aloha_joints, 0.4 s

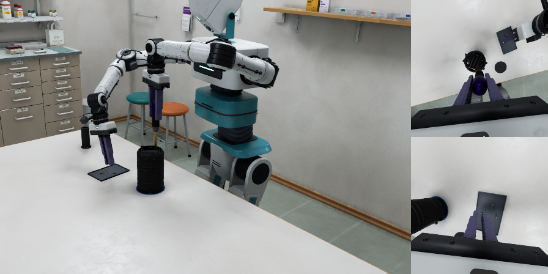R joints 84 29 -111 71 -71 60 21, 528 -138 61, -7 26 -96, 22 -94 -27, 13. L joints 110 21 -97 101 -71 87 -102, 408 41 296, 1 0 -100, 0 -100 0, 35. Torso joints 399. Base. Camera 1179 1447 805, -55 -76 -35, -82 57 4
[1.925, 0.359, -1.695, 1.758, -1.245, 1.517, -1.772, 0.27, 1.473, 0.507, -1.931, 1.237, -1.237, 1.042, 0.375, 0.10, 0.399, 0.000, 0.000, 0.000]

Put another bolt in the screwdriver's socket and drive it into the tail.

[1.916, 0.361, -1.700, 1.762, -1.252, 1.507, -1.773, 0.00, 1.522, 0.328, -2.093, 1.117, -1.322, 1.089, 0.810, 0.10, 0.400, 0.000, 0.000, 0.000]
